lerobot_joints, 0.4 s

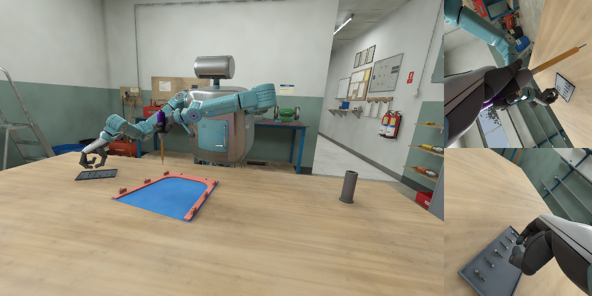R joints 56 31 -31 87 15 -86 58, 658 -318 30, 6 6 -100, 82 -58 1, 0, tips 18 37 106, 18 57 108, 6 43 74. L joints 113 24 -107 104 121 -4 -104, 539 -110 206, 71 -60 -38, 66 75 3, 0, tips 66 -95 79, 21 -30 75, 5 -28 62. Torso joints 190. Base. Camera 1193 523 353, -89 -39 -24, -41 91 4
{"right_j1.pos": 55.9, "right_j2.pos": 30.6, "right_j3.pos": -30.9, "right_j4.pos": 86.5, "right_j5.pos": 15.0, "right_j6.pos": -86.4, "right_j7.pos": 58.2, "right_grip.pos": 0, "right_thumb_x.pos": 17.5, "right_thumb_y.pos": 36.6, "right_thumb_z.pos": 106.2, "right_index_x.pos": 18.4, "right_index_y.pos": 57.4, "right_index_z.pos": 107.7, "right_middle_x.pos": 6.3, "right_middle_y.pos": 42.9, "right_middle_z.pos": 73.6, "left_j1.pos": 113.2, "left_j2.pos": 24.1, "left_j3.pos": -107.1, "left_j4.pos": 104.0, "left_j5.pos": 120.7, "left_j6.pos": -4.5, "left_j7.pos": -103.6, "left_grip.pos": 0, "left_thumb_x.pos": 66.2, "left_thumb_y.pos": -95.2, "left_thumb_z.pos": 79.2, "left_index_x.pos": 20.8, "left_index_y.pos": -30.2, "left_index_z.pos": 74.7, "left_middle_x.pos": 5.2, "left_middle_y.pos": -27.8, "left_middle_z.pos": 61.6, "t1.pos": 190.2, "forward.pos": 0.0, "left.pos": 0.0, "turn_left.pos": 0.0}

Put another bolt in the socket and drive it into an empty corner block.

{"right_j1.pos": 55.9, "right_j2.pos": 30.6, "right_j3.pos": -30.8, "right_j4.pos": 86.6, "right_j5.pos": 15.0, "right_j6.pos": -86.4, "right_j7.pos": 58.2, "right_grip.pos": 0, "right_thumb_x.pos": 17.1, "right_thumb_y.pos": 37.2, "right_thumb_z.pos": 105.9, "right_index_x.pos": 18.1, "right_index_y.pos": 57.2, "right_index_z.pos": 107.6, "right_middle_x.pos": 6.3, "right_middle_y.pos": 43.1, "right_middle_z.pos": 73.3, "left_j1.pos": 105.6, "left_j2.pos": 28.8, "left_j3.pos": -100.1, "left_j4.pos": 101.7, "left_j5.pos": 124.9, "left_j6.pos": -12.0, "left_j7.pos": -114.4, "left_grip.pos": 0, "left_thumb_x.pos": 64.6, "left_thumb_y.pos": -95.4, "left_thumb_z.pos": 80.1, "left_index_x.pos": 21.4, "left_index_y.pos": -30.3, "left_index_z.pos": 68.0, "left_middle_x.pos": 5.5, "left_middle_y.pos": -32.3, "left_middle_z.pos": 57.4, "t1.pos": 190.2, "forward.pos": 0.0, "left.pos": 0.0, "turn_left.pos": 0.0}
